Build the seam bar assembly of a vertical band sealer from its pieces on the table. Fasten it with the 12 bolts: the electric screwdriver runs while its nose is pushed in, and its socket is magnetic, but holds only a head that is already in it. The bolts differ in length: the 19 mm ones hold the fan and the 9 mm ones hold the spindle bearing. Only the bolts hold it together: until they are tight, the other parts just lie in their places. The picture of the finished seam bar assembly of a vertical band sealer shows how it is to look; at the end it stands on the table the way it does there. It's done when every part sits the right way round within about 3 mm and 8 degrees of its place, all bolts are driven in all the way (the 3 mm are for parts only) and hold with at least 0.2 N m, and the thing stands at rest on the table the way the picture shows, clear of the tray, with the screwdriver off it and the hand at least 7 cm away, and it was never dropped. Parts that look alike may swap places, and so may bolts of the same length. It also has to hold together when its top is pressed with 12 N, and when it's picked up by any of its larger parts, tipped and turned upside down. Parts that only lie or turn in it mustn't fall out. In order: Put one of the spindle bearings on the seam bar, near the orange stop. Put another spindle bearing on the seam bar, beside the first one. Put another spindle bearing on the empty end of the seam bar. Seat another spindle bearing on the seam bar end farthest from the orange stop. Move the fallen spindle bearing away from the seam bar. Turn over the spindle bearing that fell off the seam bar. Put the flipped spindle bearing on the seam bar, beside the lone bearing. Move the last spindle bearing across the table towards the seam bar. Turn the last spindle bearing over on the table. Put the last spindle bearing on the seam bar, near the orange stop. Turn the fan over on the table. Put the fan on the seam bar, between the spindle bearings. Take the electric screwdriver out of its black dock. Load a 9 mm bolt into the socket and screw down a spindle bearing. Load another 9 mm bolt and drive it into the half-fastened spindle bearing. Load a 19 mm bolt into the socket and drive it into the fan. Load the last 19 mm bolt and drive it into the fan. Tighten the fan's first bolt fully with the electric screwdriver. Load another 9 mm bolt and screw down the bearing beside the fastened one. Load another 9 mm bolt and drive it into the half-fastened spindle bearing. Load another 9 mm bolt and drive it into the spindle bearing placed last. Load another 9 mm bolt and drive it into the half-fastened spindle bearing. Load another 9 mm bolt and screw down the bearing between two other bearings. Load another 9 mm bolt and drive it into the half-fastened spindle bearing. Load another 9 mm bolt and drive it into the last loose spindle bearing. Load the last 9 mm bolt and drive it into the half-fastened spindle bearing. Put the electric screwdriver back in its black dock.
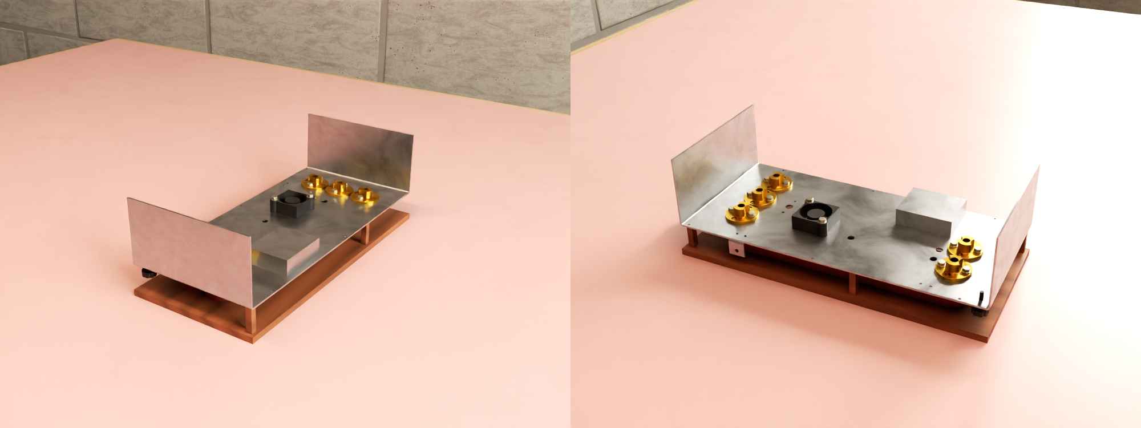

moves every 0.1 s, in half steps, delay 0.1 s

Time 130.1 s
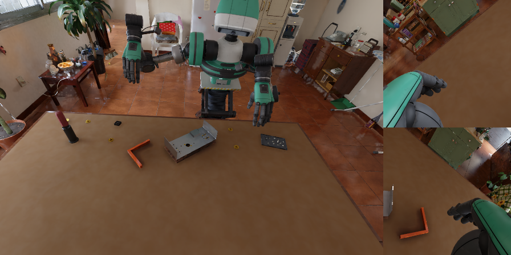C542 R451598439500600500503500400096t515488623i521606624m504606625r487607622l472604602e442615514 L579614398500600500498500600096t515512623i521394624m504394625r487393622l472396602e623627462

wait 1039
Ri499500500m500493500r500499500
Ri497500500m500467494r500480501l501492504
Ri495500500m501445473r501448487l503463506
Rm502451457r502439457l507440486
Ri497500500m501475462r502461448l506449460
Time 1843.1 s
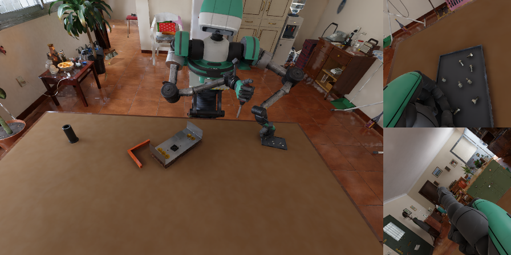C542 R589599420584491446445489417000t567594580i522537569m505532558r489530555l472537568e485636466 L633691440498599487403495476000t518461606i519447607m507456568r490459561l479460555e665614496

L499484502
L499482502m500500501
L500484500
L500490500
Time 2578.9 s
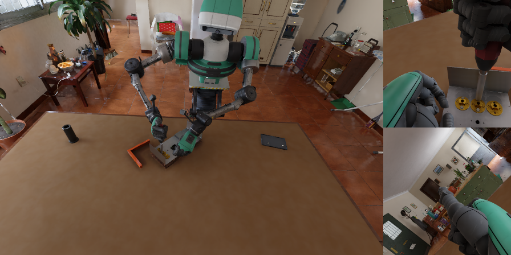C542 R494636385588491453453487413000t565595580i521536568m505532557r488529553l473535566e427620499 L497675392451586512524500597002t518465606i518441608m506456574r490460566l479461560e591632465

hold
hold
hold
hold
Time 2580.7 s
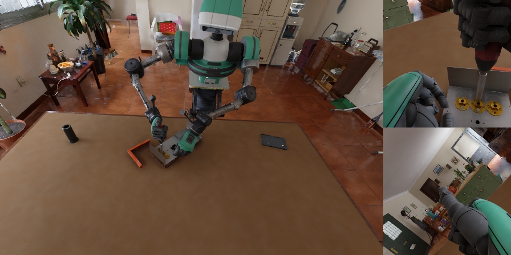C542 R494636385588491453452487413000t565595580i521536568m505532557r488529553l473535566e428620499 L496675392451586512524500597002t518465606i518441608m506456574r490460566l479461560e591632465

R504508498
R504510501
R503512499
R503514499
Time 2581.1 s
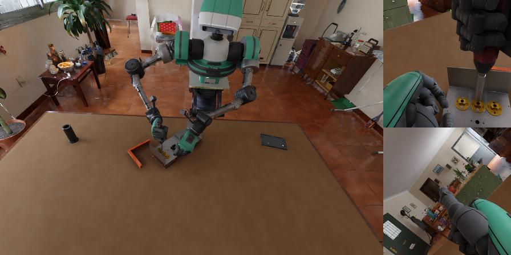C542 R494637385588492453452487413000t565595580i521536568m505532557r488529553l473535566e428620499 L497675392451586512524500597002t518465606i518441608m506456574r490460566l479461560e591632465

R503514499
hold
hold
hold
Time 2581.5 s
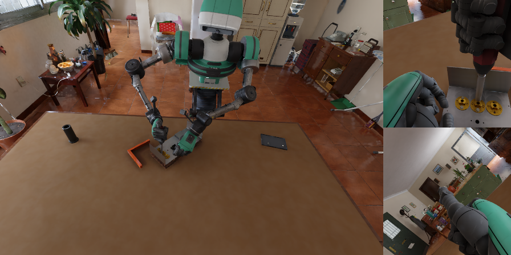C542 R495638385588493453453486413000t565595580i521536568m505532557r488529553l473535566e428621499 L497675392451586512524500597002t518465606i518441608m506456574r490460566l479461560e591632465

hold
R500510500
hold
hold
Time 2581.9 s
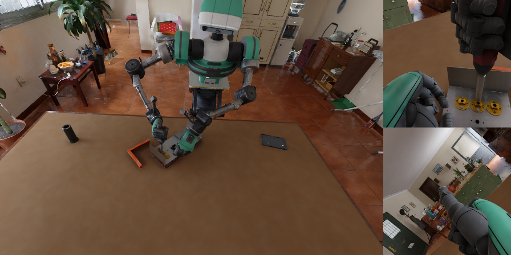C542 R495638385588493453453486413000t565595580i521536568m505532557r488529553l473535566e428621499 L497675392451586512524500597002t518465606i518441608m506456574r490460566l479461560e591632465

hold
hold
hold
hold
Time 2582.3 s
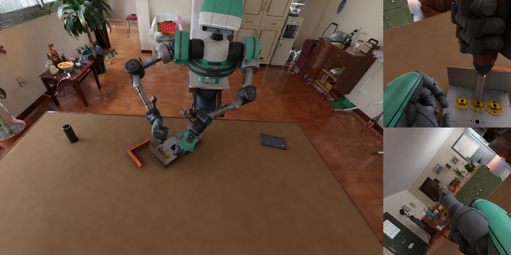C542 R495638385588493453453487413000t565595580i521536568m505532557r488529553l473535566e428621499 L497675392451586512524500597002t518465606i518441608m506456574r490460566l479461560e591632465

hold
R502510501
hold
R502512501
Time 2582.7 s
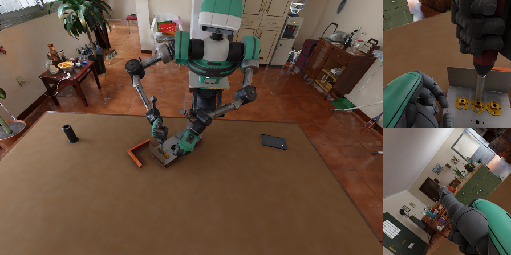C542 R494638385588493453453487413000t565595580i521536568m505532557r488529553l473535566e428621499 L497675392451586512524500597002t518465606i518441608m506456574r490460566l479461560e591632465

hold
hold
hold
hold
